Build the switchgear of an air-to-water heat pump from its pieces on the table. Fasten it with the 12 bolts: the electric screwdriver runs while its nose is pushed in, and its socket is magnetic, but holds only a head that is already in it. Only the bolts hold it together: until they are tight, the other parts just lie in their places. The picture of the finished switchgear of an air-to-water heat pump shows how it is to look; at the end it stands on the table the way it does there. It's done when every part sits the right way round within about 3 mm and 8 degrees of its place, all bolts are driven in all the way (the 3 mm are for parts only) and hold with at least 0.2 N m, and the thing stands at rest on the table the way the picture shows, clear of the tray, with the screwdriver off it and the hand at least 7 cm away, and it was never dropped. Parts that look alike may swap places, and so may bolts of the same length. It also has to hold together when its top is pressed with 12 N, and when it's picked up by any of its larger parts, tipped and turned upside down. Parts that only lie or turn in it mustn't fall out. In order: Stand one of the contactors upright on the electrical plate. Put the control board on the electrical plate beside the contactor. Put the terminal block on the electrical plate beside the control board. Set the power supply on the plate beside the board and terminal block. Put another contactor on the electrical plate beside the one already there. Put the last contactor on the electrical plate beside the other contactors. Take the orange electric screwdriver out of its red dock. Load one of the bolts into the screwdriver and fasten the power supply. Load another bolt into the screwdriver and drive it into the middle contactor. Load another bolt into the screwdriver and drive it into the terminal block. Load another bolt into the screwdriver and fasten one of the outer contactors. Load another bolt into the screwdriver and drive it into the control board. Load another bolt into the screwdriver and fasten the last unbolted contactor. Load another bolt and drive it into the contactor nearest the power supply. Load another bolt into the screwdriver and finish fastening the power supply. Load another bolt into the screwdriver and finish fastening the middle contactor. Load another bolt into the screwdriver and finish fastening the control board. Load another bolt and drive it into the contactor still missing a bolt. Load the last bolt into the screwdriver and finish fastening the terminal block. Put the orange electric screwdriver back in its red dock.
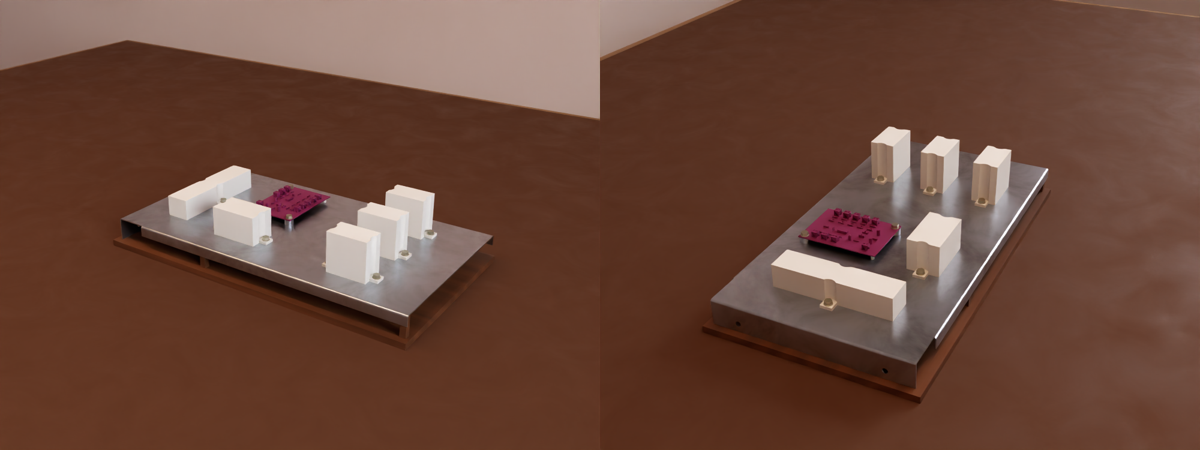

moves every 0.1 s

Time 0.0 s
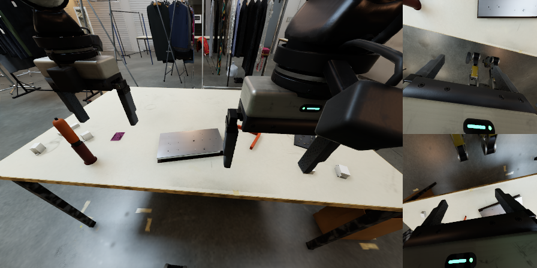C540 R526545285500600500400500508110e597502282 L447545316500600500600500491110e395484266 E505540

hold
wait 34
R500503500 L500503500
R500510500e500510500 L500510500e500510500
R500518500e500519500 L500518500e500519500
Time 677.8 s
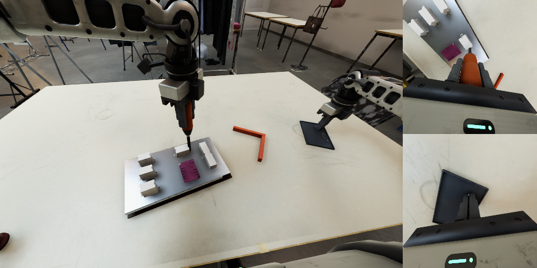C546 R630603358500600501595500532002e612540289 L490563324500600500544500590034e426500291 E492546

hold
hold
hold
hold
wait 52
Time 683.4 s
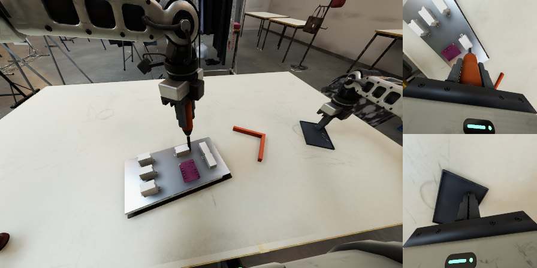C546 R630603358500600501595500532002e612540289 L490563324500600500545500590034e426500291 E492546

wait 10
R500501500 L500502500
R500497500 L500484500
R499492500 L500464500
R498483499499499501500 L501463499e503483492
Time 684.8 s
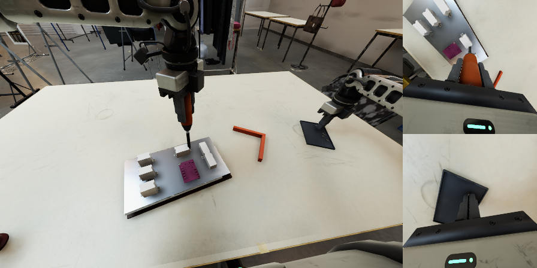C546 R630602358500600500595500532002e612539288 L490556324500600500545500590034e427497289 E492546

R495477498499498502500 L503476496
R485478492498494505500 L508481489
R473482485497488509500 L514477480
R462487479497483514500 L522474472
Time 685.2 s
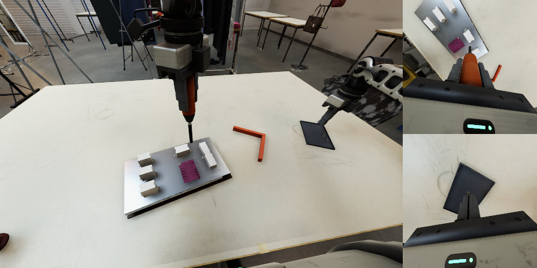C546 R623593355492600497591508542002e615536285 L494545319500600500545500590034e429491287 E492546

R454492475496480517500 L526473468
R451493473497478519500 L527472465
R451492471498478520500 L525472464e517479487
R452492471499479521500 L525474467
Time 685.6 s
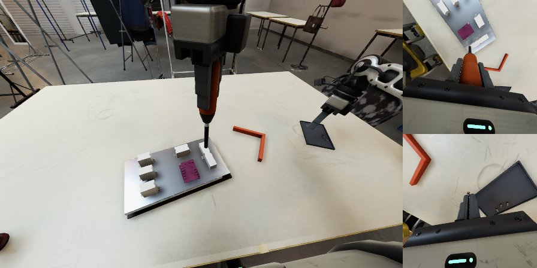C546 R603589343469594488568531566002e620536278 L505534304500600500544500590034e436483283 E492546

R452492473500480522500 L525478473
R452492474502480522500 L523488485500500500500
R451491473504481522500 L520498495
R451491473505482523500 L514504500
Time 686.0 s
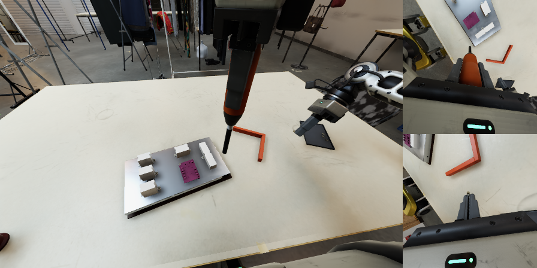C546 R582585332447581477533545583002e622537273 L515528296499600500544500590034e445480280 E492546

R452492473505483524500 L509505501
R453492474507484524500
R454491475508486524500 L501500501
R453490475509487525500
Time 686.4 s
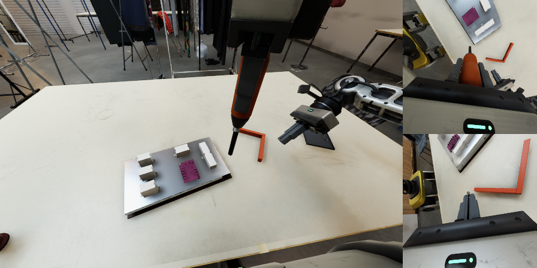C546 R561581320428562469496541591002e624538269 L517530297500600500545500590034e447480281 E492546

R452490475510488525500
R453490474510489525500e500502499
R454489473511490526500
R456489474511493524500
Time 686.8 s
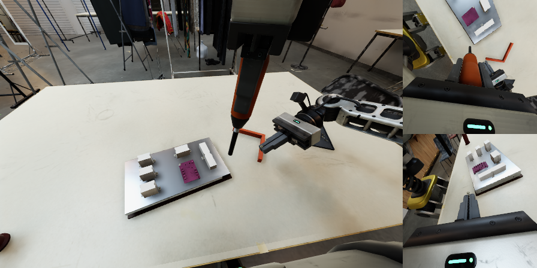C546 R541577308415538463468519593002e624540268 L517530297500600500545500590034e447481281 E492546

R459491476509495521500
R464491481507496515500
R469492485504498509500
R474493489502500504500
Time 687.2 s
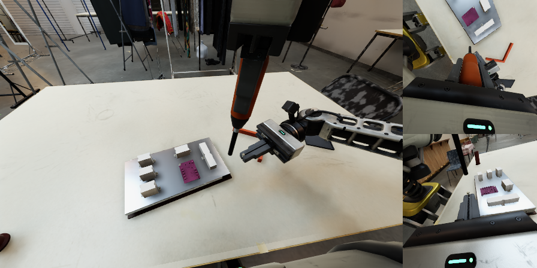C546 R525573300410521461460501592002e622544270 L517530297500600500545500590034e447481281 E492546

R479494491
R486496494
R492498497
R497499499
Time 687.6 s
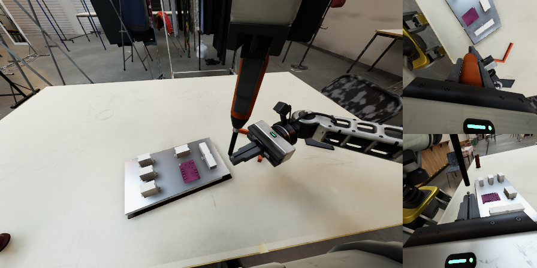C546 R518572297410521462461500592002e621545272 L517530297500600500545500590034e447481281 E492546

hold
R500500500
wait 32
R499499500
R497496500
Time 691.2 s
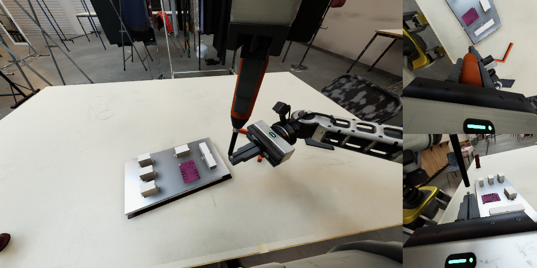C546 R518571297410521462461500592002e621545272 L517530297500600500545500590034e447481281 E492546

R495493500
R496493500
R499495500
R500497500
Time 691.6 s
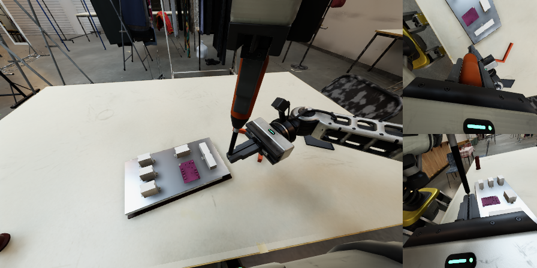C546 R517569297410521462461500592002e621545273 L517530297500600500545500590034e447481281 E492546

hold
R499499499
R498499499
R498500499
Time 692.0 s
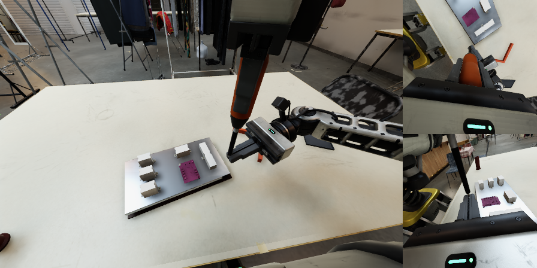C546 R516568297410521462461500592002e621545273 L517530297499600500545501590034e447481281 E492546

R498500499 L501500500501503499500
L501499500501514499500
R500499500 L501499500500526499500
R501499500 L501500500500531499500
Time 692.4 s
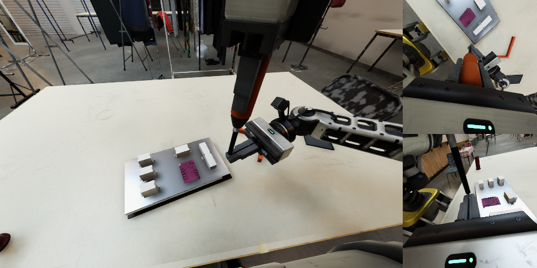C546 R516568297410521462461500592002e621545273 L517530297499600500562500578034e447482283 E492546

L500500500500532499500
R502499500 L500500499500531500500e500508504
Re501496501 L500500499500531500500
L500499499500531500500
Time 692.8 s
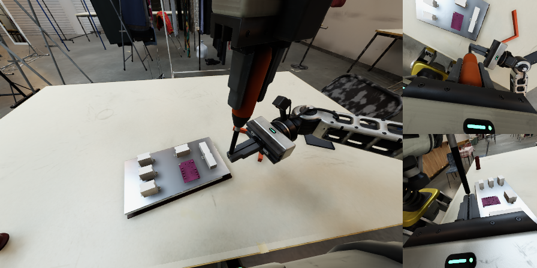C546 R517568297410521462461500592002e621544273 L517529296500600501591500541034e447485285 E492546

L500499500500531500500
L500500499500532500500
R500499500 L500500499500532500500
R499499500 L500500500500531500500
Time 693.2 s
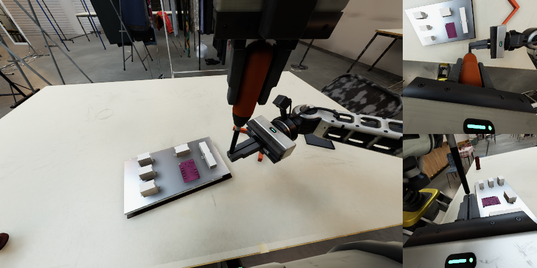C546 R517567297410521462461500592002e621543273 L517529296500600501600500494034e447489288 E492546

L500500500500531500500e501506504
L500500500500531500500e500503502
L500500500500528500500e499497498
L500501500500517500500
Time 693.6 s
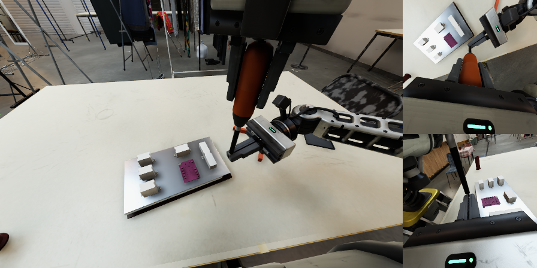C546 R516567297410521462461500592002e621543273 L517529296500600500587500451034e448491289 E492546

hold
hold
R500499500500499501500 L500500500500500500500
hold
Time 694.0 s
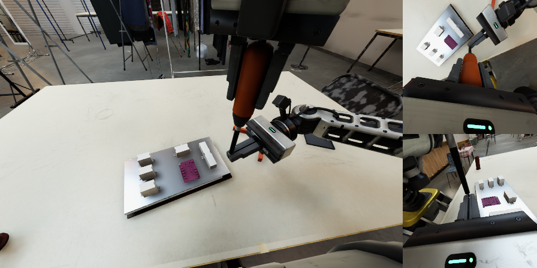C546 R516567297410521461460500592002e621543273 L517529296500600500584500447034e447490288 E492546

hold
hold
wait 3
R501502500
R502505500
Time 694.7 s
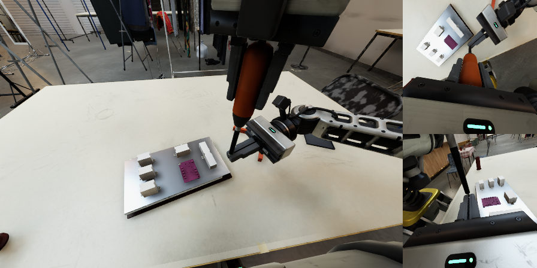C546 R517568297410520461460500592002e621544273 L517529296500600500584501446034e447490288 E492546

R504508500
R505507501
R504504501
hold
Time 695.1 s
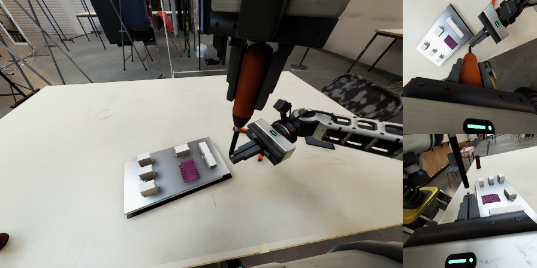C546 R518570297410520461460500592002e621544273 L517529296500600500584500446034e447491289 E492546

R500501499
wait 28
R500499500
R498496500
R497493500
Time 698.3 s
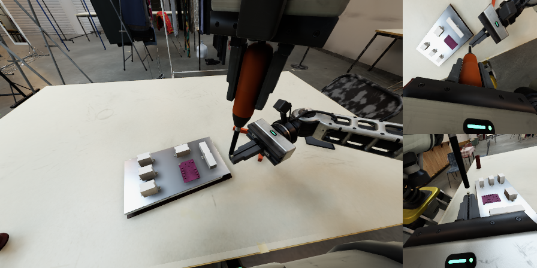C546 R518570297410520461460500592002e621544273 L517529296500600500584500447034e447491289 E492546

R497493500
R499495501
R499497500
hold
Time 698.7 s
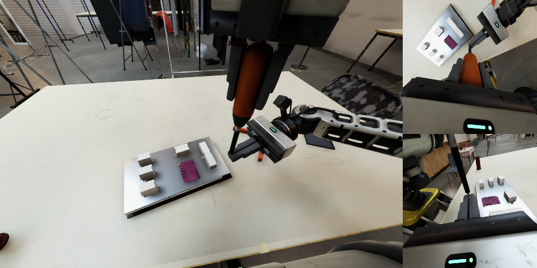C546 R517568297410520461460500592002e621543273 L517529296500600500584501447034e447490288 E492546

R498499499
hold
R498499499
L501500500500497499500
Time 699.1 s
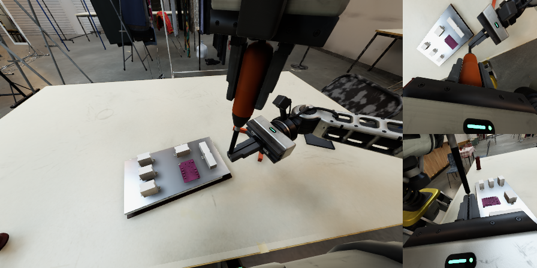C546 R517567297410521461460500592002e621544273 L517529296499600500584501447034e448490288 E492546

L501500500500486499500
R501499500 L501500500500474499500e498491495
L501500500501469499500
R501499501 L501500500501468499500
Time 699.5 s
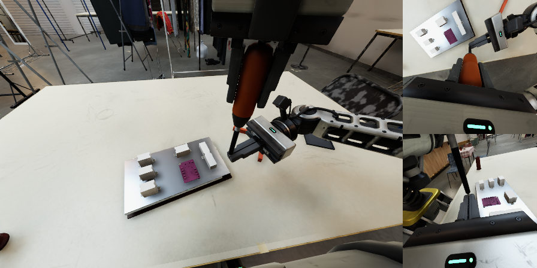C546 R517568297410521461460500592001e621543273 L517529296499600500597501477034e447488287 E492546

R502499501 L500500500500469499500
L500500500500469500500
L500500500500469500500
R500501500 L500499500500468500500e501489491
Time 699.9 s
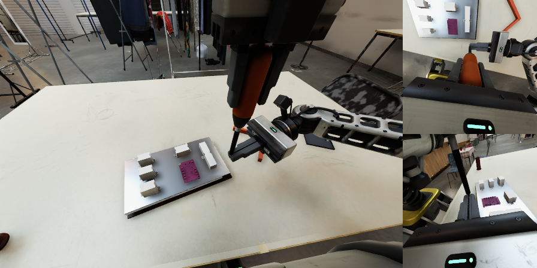C546 R517567297410520461460500592001e621543273 L517530296500600501597500524034e447485284 E492546

R500500500 L500499500500468500500
R499500499 L500498500500469500500
L500498500500469500500
R500500500 L500498500500469500500
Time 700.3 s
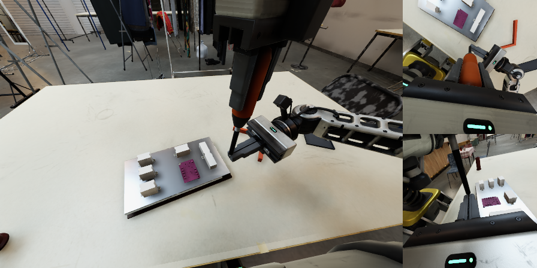C546 R517567297410520461460500592001e621543273 L517530296500600500575500566034e447481281 E492546

R500500500 L500498500500469500500e502489490
L500498500500471500500
L500499500500483500500
hold
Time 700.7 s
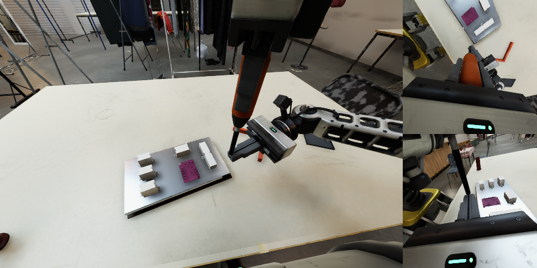C546 R517567297410520461460500592001e621543273 L517530297500600500545500589034e448477278 E492546

hold
L500498500500500500500
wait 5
R500501500500500499514
R500501500500500499506
hold
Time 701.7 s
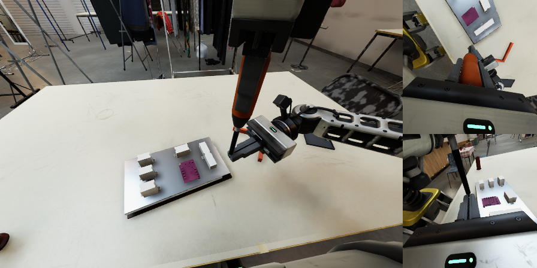C546 R517567297410521461460500592002e621543273 L517530297500600500545500590034e448477278 E492546

R500501499
hold
R500501500
R500502500
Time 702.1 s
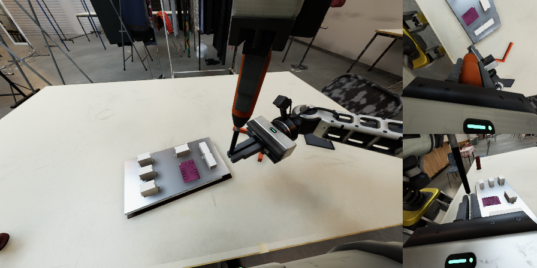C546 R517568297410521461460500592005e621543273 L517529297500600500545500590034e448477278 E492546

R500505500
R500508500
R500508500
R500507500
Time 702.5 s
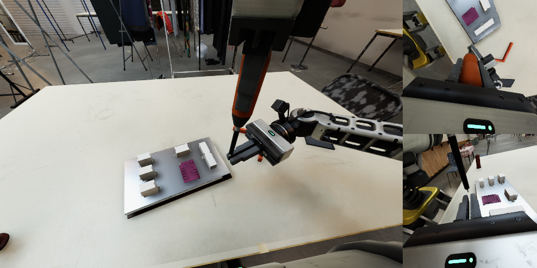C546 R517571297410521461460500592005e621544273 L517529297500600500545500590034e448477278 E492546

R500505500
hold
hold
hold
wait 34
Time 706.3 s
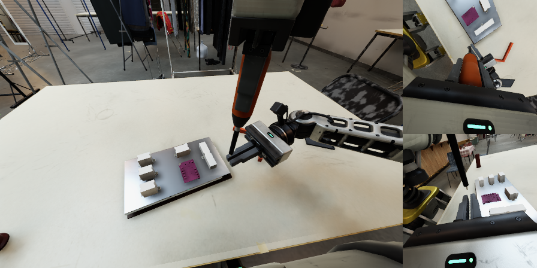C546 R517572297410521461460500592005e621545273 L517529297500600500545500590034e448477278 E492546

R504500502 L495501500500503500500
R510500504500500500495 L487502500500508500500
R520502509499501498500 L475505500500516500500
R531505514498501495500 L464508499500524500500
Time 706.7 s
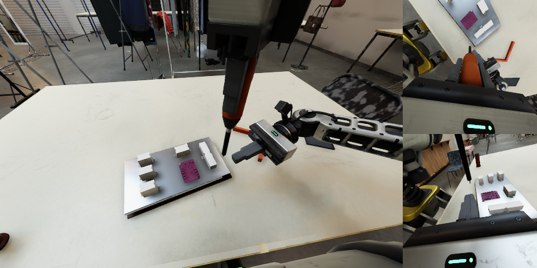C546 R522572299410522461461501592000e622543271 L512531297500600500556500583034e442479279 E492546

R539509517497502489500 L456510498500529500500
R544512520495504483500 L452512499500532500500e453515502
R548512521494505479500 L451512500500533501500
R550511521493506477500 L450511500499533501500
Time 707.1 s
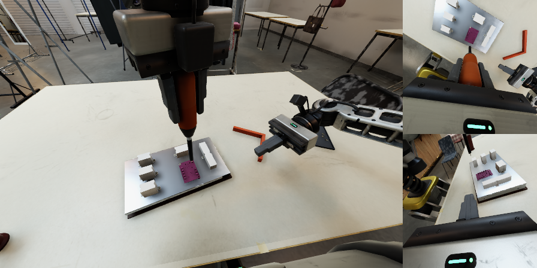C546 R541577307415539464468516593000e624539267 L491536296500600501587499548034e421486280 E492546

R549510521493508476500 L451511500499534501500
R548509522494509476500 L452511500500534500500e457524489
R549509523495510477500 L452511500500533500500
R550509524496511477500 L452510500500532501500
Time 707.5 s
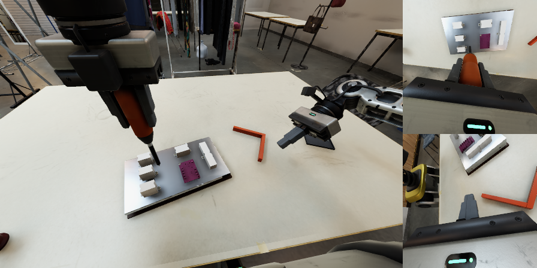C546 R562581317429563470489532594000e625536266 L470541297500600501600500500034e401497276 E492546

R551509523497512477500 L458512500500528501500
R551510522497513478500 L468515500500522501500e475519484
R551510521498513478500 L480514500499514501500
R550510523499514478500 L491511500499507500500
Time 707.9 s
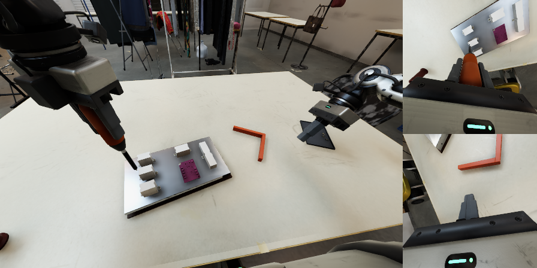C546 R585584326448583478518536592000e625535267 L456547297499600501594501467034e390505270 E492546

R550510524500515479500e497497508 L498507500500502500500
R550510525501515480500 L500502500
R552509524502516480500
R552509524503516480500
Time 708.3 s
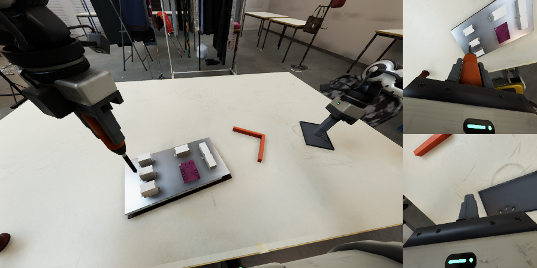C546 R607589337471595488549525584000e623536271 L455550297499600501594501465034e389507269 E492546

R551508523504516480500
R548508522505515482500
R539511518505512485500
R527515513504509489500
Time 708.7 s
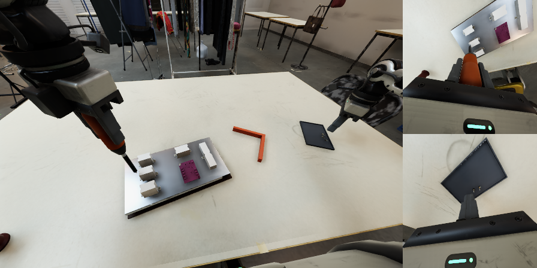C546 R627593345494600497570506571000e621537275 L455550297499600501594501465034e389507269 E492546

R515515508503505494500
R506511504
R501507501
R500503500500500499500
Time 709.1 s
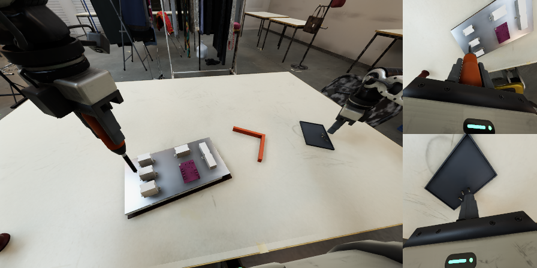C546 R631598347499600500573501568000e620538276 L455550297499600500594501465034e389507269 E492546

hold
hold
hold
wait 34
L500502500
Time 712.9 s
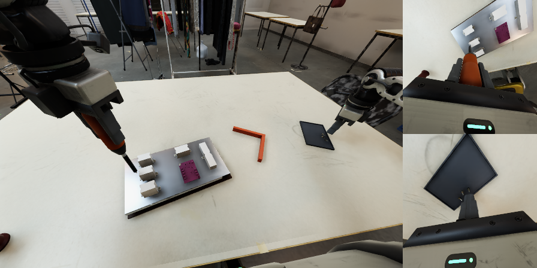C546 R631598347500600500573500568000e620538276 L455550297499600501594501465034e389507269 E492546

L499505501
L499510501
L500515500
L501516500
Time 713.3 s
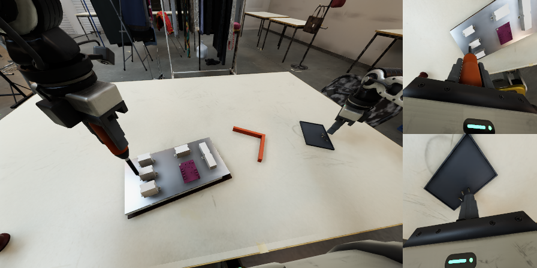C546 R631598347500600500573500568000e620538276 L455556297499600500594501465034e389509270 E492546

L502514500
L501509500
L500505500
L500503500
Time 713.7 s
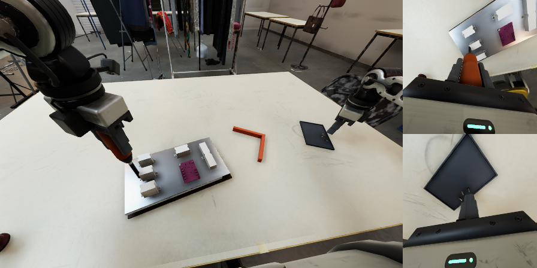C546 R631598347500600500573500568000e620538276 L455560297499600501594501465034e388512271 E492546

L500502500
L501502500
hold
L500502500
